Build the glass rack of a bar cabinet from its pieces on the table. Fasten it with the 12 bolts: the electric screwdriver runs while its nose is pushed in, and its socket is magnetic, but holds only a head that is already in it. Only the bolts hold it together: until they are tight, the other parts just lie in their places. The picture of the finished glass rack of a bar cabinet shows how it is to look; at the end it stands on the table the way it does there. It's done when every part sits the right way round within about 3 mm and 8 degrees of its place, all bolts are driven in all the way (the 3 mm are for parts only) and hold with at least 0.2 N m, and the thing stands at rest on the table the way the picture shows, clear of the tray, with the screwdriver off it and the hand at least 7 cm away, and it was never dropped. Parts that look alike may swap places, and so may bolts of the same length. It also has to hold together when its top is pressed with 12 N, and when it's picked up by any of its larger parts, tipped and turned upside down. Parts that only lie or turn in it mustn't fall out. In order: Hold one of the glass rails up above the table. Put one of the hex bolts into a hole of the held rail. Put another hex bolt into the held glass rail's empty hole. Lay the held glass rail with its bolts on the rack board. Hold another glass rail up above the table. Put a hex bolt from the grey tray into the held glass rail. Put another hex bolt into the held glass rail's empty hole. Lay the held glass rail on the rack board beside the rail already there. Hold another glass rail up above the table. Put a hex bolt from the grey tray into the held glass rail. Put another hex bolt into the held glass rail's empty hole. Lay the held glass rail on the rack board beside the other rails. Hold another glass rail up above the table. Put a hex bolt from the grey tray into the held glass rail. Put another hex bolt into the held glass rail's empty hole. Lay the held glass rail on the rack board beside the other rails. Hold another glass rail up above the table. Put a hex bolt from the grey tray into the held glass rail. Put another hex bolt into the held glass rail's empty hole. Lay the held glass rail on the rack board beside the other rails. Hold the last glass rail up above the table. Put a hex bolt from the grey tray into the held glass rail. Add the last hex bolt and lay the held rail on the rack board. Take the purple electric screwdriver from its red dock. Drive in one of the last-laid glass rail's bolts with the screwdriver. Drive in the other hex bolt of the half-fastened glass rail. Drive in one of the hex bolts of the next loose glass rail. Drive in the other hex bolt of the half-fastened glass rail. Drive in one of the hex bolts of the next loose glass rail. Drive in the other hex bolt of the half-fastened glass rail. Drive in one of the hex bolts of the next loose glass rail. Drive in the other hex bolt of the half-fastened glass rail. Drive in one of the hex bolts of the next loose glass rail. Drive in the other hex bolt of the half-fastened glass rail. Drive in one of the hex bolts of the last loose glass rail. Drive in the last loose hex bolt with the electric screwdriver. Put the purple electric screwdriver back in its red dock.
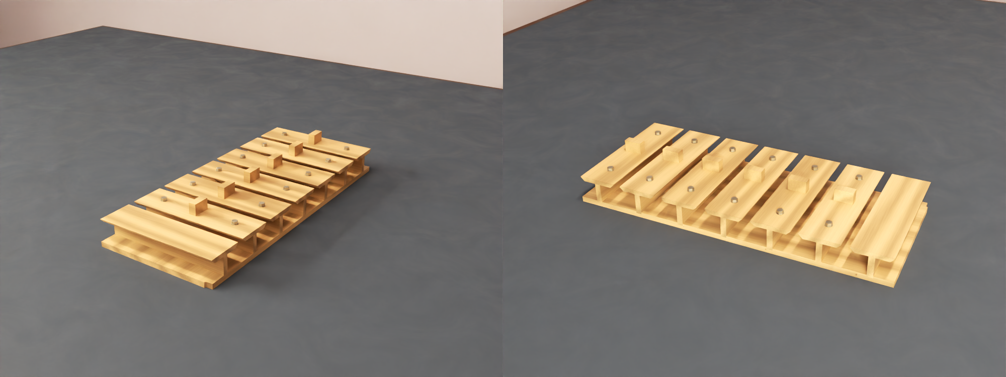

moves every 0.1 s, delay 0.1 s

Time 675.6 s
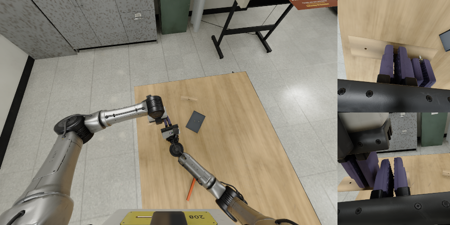C568 R493657311469493595595499531006e567656212 L483661308500600500596500527006e406614281 E500569

hold
hold
hold
hold
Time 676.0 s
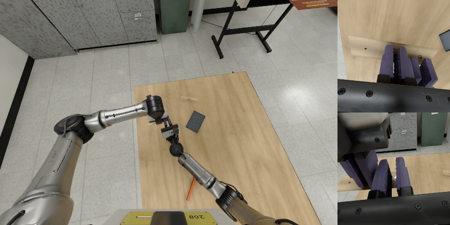C568 R493657312469493595595499531011e567656212 L483661308500600500596500527006e406614281 E500569

R501500497
R502501493
R504501488 L500500500500497500500
R506501483 L500500500500491500500
R509503481496498502500 L500500500500482500500
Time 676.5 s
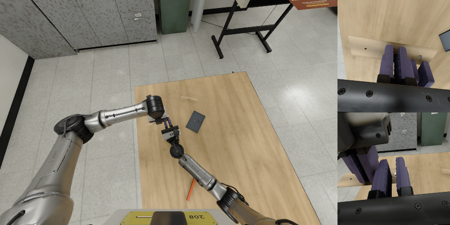C568 R495657308469494595595499531011e570656208 L483661308500600500595500530006e406614281 E500569

R512506482492496504503 L500500499500473500500
R516510489486494507500e525495493 L500500499500468500500
R518514498481492510500e538492513 L501500500500467500500
R519518506476490512500 L501500501500472500500
